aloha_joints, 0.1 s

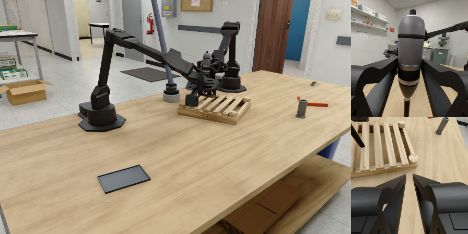R joints 26 18 91 51 58 78, 445 -128 159, -1 74 -67, 97 18 18, 12. L joints 63 16 109 -1 -43 1, 327 -54 260, 44 -89 15, -90 -45 1, 35. Camera 1199 -961 512, -71 59 -37, 64 77 0
[1.094, 0.278, 1.895, -0.020, -0.749, 0.021, 0.52, 0.461, 0.311, 1.596, 0.897, 1.017, 1.357, 0.18]

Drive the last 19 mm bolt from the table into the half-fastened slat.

[1.174, 0.310, 1.905, 0.005, -0.792, -0.004, 0.37, 0.448, 0.180, 1.707, 0.699, 0.973, 1.372, 0.18]
